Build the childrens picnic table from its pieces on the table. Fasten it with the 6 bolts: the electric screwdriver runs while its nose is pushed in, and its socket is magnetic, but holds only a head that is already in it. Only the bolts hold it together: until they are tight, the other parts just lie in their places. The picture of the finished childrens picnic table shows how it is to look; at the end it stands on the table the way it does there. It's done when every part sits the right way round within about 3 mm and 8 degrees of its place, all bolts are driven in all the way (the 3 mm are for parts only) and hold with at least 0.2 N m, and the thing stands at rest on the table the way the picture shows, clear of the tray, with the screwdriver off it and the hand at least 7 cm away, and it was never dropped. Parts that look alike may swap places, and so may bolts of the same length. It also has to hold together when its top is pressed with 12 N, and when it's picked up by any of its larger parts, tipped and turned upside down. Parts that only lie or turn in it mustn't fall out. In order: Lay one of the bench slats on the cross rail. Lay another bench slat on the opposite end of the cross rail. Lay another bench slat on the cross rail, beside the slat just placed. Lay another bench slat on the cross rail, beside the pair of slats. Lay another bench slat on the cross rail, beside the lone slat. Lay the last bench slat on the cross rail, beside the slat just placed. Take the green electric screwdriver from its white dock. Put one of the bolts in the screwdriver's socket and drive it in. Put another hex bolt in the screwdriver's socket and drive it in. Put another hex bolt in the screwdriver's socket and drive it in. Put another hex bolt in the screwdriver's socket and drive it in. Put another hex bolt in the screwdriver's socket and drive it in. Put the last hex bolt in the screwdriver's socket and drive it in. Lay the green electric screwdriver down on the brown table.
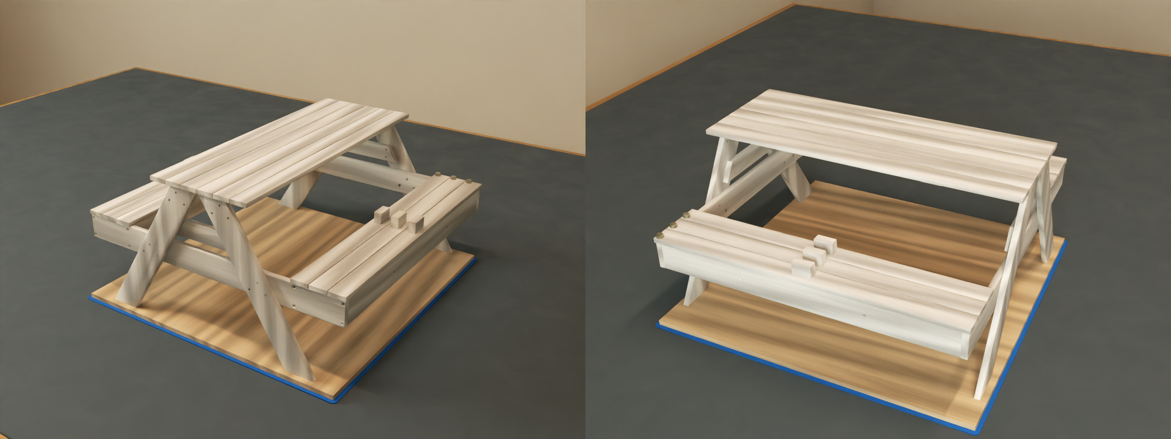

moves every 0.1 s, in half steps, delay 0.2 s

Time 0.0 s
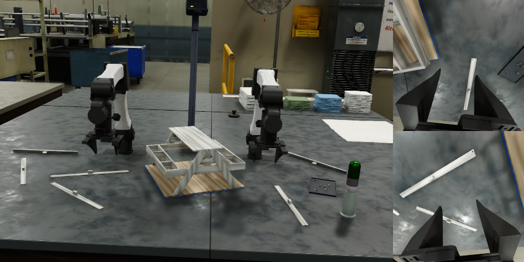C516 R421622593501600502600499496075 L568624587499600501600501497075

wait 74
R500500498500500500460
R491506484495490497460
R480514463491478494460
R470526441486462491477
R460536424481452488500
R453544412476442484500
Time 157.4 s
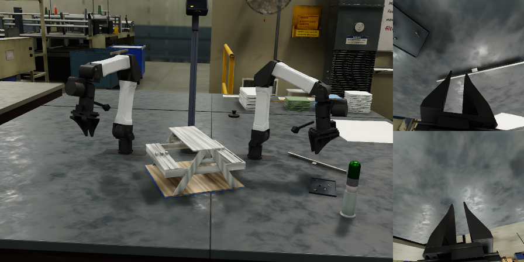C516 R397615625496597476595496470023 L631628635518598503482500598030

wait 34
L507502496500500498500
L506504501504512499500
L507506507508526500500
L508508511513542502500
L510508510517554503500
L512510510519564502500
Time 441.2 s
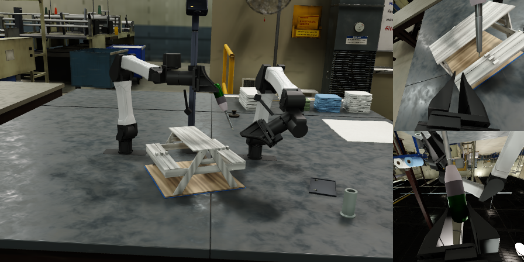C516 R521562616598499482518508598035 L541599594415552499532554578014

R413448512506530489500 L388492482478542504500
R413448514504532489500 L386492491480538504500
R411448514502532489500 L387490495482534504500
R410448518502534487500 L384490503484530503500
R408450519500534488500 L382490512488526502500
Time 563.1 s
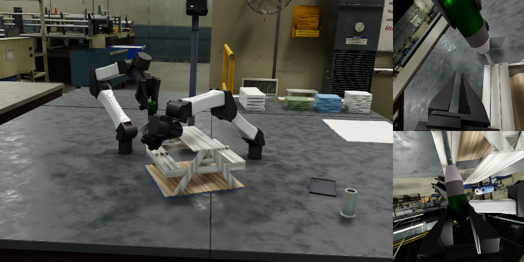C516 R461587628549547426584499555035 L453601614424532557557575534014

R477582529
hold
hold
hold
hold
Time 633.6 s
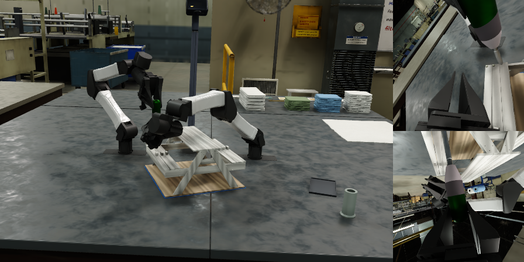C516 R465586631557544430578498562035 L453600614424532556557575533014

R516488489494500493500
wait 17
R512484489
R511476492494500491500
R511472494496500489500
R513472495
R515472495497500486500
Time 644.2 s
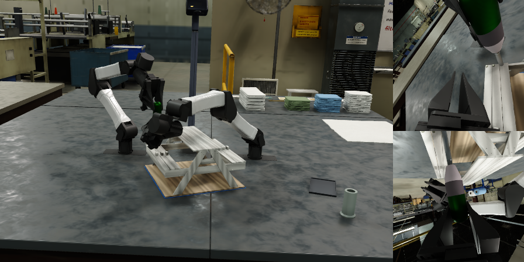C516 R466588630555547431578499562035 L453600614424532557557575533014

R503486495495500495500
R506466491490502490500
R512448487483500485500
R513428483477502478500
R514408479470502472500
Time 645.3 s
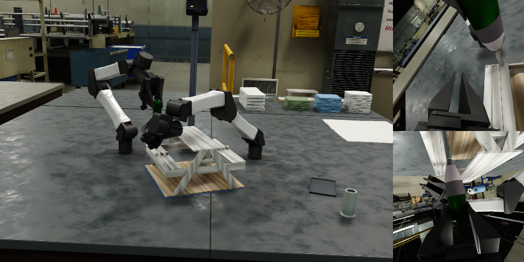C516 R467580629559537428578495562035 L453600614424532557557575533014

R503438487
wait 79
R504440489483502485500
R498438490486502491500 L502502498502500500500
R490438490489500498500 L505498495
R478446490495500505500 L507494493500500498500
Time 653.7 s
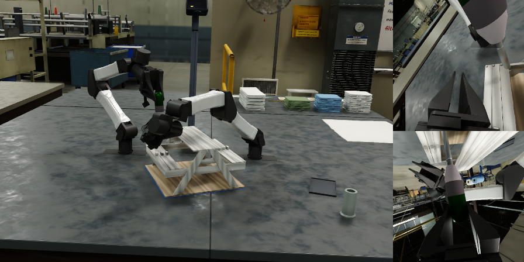C516 R467577628560533427578496562035 L453600613424532556557575533014

R469464488502500510500 L510490488496498499500
R471478490504500511500 L514484487491494496500
R476482491502500508500 L520478488491492494500
R482482491501498506500 L527468490490490490500
R483484489503498505500 L532464496491490487500
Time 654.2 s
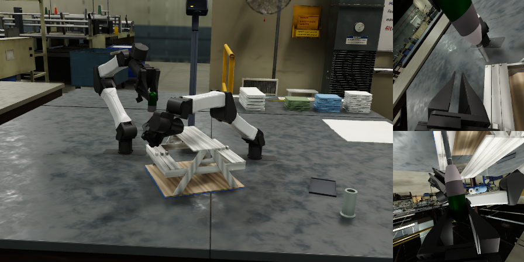C516 R460578628554549431579501562035 L455598612424535554558575532014

R483484489501500504500 L535464499491488486500
R483490487501500506500 L535468503491486484500
R483494487503500505500 L537472503488484482500
R483492487503500505500 L535476499486484482500
R485494487503500505500 L534480495487482484500
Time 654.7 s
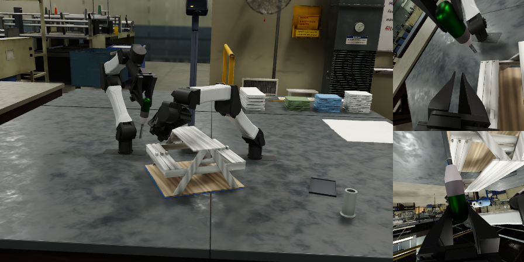C516 R453585629546564439579502561035 L461593611424547545563570533014

R485498485504500507500 L536482497487482484500
R483502485504498509500 L541482500488480482500
R481504486504498509500 L543478499486480482500
R479510488506500509500 L543478499487480484500
R477518488506500511500 L543480499487480486500
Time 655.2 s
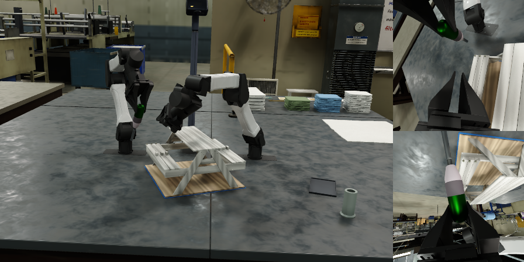C516 R447591629537577448580502560035 L470590611427562530569563536014

R476524491509498513500 L543482501489480486500
R472532493511498512500 L542482504489482486500
R471538498515500513500 L541482502491482486500
R471538500515500513500 L542484504493482487500
R473534497515498513500 L541484502493482487500
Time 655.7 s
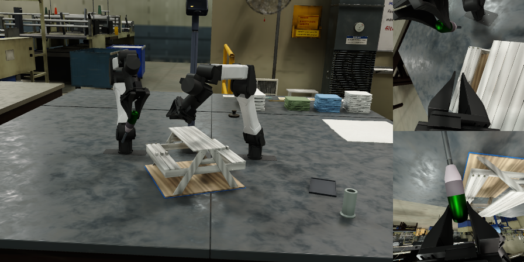C516 R439600629526587458580505560035 L479587611433573513571558541014

R471532496513498516500 L537482503491484487500
R469534496515498515500 L533482501492486489500
R465536499515498515500 L533484503494486491500
R464538501517498515500 L533486503494486491500
R464536505518498517500 L531488504494486491500
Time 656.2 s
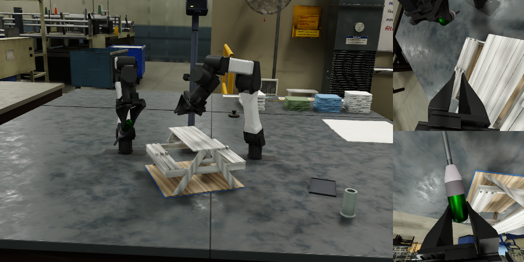C516 R434607629518594470579504561035 L486584611437578502570556544014

R464536505518498517500 L527490505494486491500
R463534508520500516500 L527492505496486491500
R463532508520500516500 L527492503496488491500
R461528510519498514500 L524494505496490493500
R460528512522498516500 L520496506497490495500
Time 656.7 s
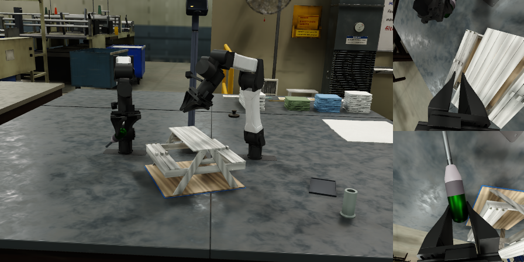C516 R426617630507599486578503562035 L492581611443582491569554548014

R457526511522498516500 L519496504497490495500
R459526510524498516500 L517496503497492495500
R458524513524498516500 L515496503497494496500
R449532512528498519500 L513498503
R435542511533498524500 L509498506500496498500
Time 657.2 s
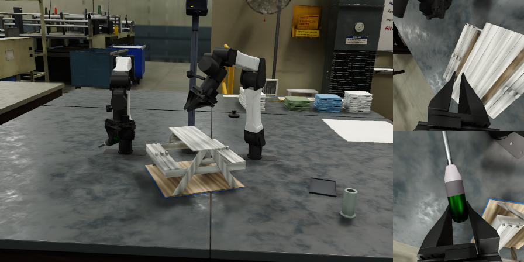C516 R419623631499600502578500563035 L494581611446583486569553550014

R429548513538496527500
R430544516538494527500
R438540517534494526500
R444538518529494523500
R454536516524494518500
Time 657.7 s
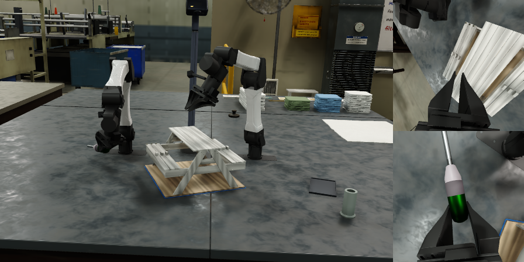C516 R407634631484596524577496563035 L495581612447583486569552550014

R464532515521494514500
R475518515515494511500
R483502516
hold
hold
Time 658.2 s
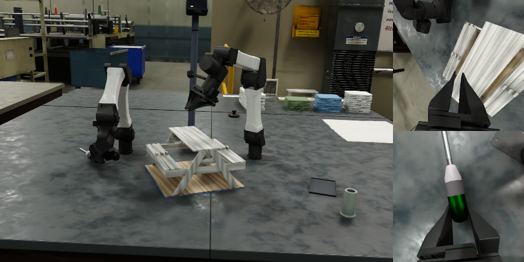C516 R401643632477591533576496565035 L495581612447583486569552550014

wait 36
R487492515
R487498515
R487504515
R487506515
R487506515
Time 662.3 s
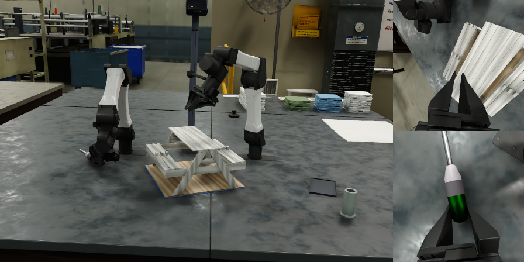C516 R401644632477591533576496565035 L495581612447583486569552550014

R487506515510496508500
R487504515
R490502510507498507500
R491504508505498505500
R493504504503500504500
R494504501502500502500
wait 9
R496504501502500502515
R496502501500500502503
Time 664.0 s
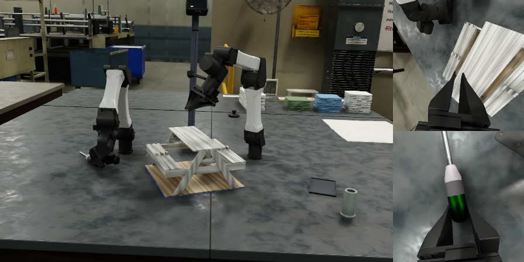C516 R401646632477591533576496565035 L495581612447583486569552550014

R498500500500500500500
R498500500500500500504
R500500500500500500500
hold
R498500502500500500529
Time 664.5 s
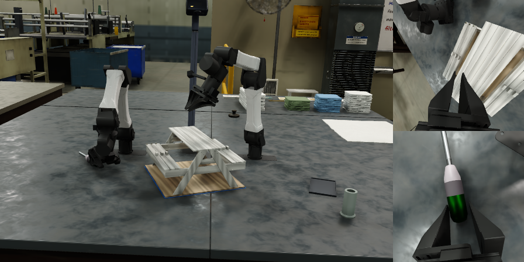C516 R401646632477591533576496565046 L495581612447583486569552550014

hold
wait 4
R500498500
R500486500
R498468500
R497448496
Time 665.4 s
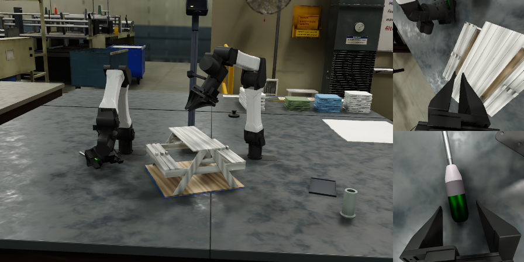C516 R401646632477591533576496565075 L495581612447583486569552550014

R498434490494500499500
R498430492
R499434496
R500444500
R500454500
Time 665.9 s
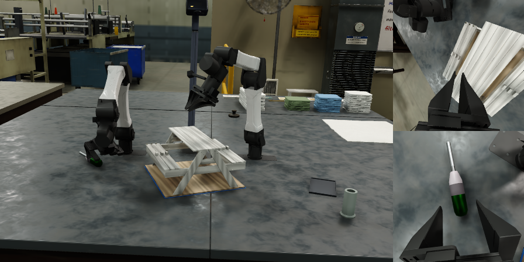C516 R401634632477592533576496565075 L495581612447583486569552550014

R500468500496500501500
hold
hold
hold
hold
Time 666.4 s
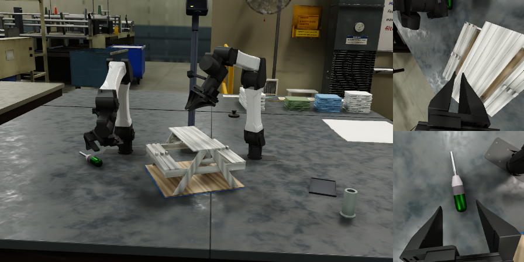C516 R401629632477592532576496565075 L495581612447583486569552550014

hold
hold
hold
hold
hold
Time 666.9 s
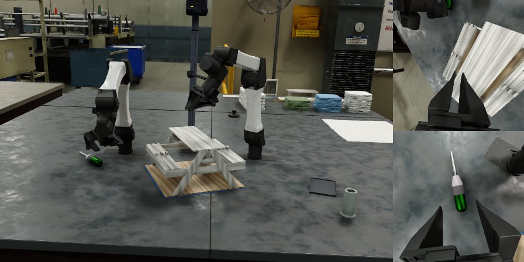C516 R401629632477592532576496565075 L495581612447583486569552550014

hold
hold
hold
hold
hold
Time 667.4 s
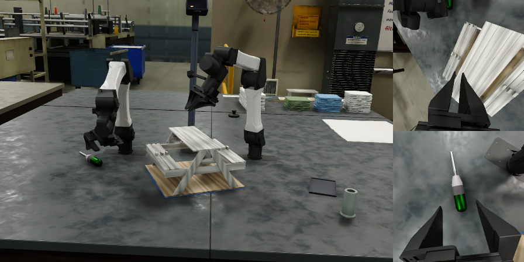C516 R401629632477592532576496565075 L495581612447583486569552550014

done
